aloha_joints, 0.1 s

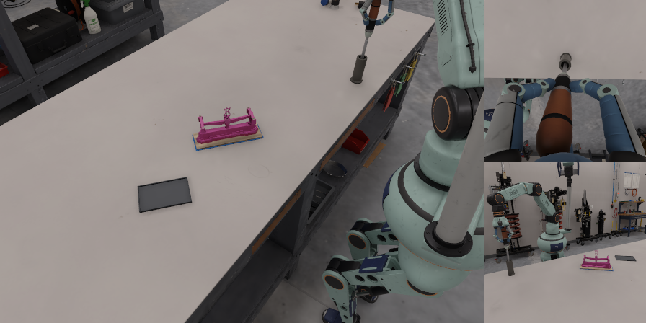R joints 54 38 67 11 70 63, 368 -477 244, 4 3 -100, -50 -86 -5, 22, tips 0 -26 144, 14 7 142, -14 8 142. Torso joints 253. Base. Camera -12 787 836, 42 -55 -73, -80 -60 -1
[0.934, 0.663, 1.175, 0.188, 1.217, 1.103, 0.16, 0.000, -0.026, 0.144, 0.014, 0.007, 0.142, -0.014, 0.008, 0.142, 0.253, 0.000, 0.000, 0.000]

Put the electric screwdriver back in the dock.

[0.933, 0.665, 1.185, 0.189, 1.205, 1.100, 0.05, -0.001, 0.003, 0.127, 0.005, -0.004, 0.135, 0.006, -0.017, 0.122, 0.253, 0.000, 0.000, 0.000]
